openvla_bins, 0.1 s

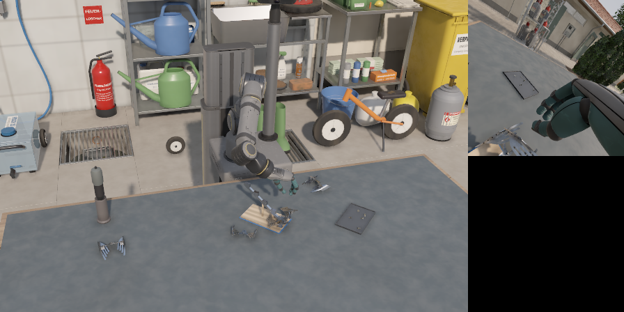R 177 115 1618, 22 73 65, 96 -6 -27, 10, tips 13 28 104, 18 50 105, 4 51 105. Base. Camera 1843, 1 -86 -52

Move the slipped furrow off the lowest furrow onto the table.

128 135 132 128 128 128 32 128 128 128 128 128 128 128 128 128 128 128 128
